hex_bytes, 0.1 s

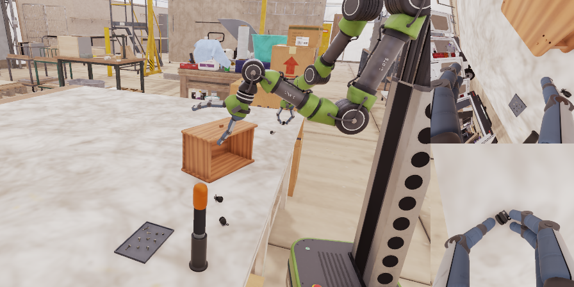R 457 544 1881, -9 100 -3, -99 -8 14, 23, tips 0 -20 145, 12 20 146, -12 19 147. L -10 318 1025, -80 59 9, 59 80 -7, 126, tips 0 75 145, 12 -74 147, -12 -74 147. Base. Camera 565, 1 35 94, 100 -4 0

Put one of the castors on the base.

800800800800800800E34800800800800800800800800800800800800800800800000800800800800800800800800800800800800
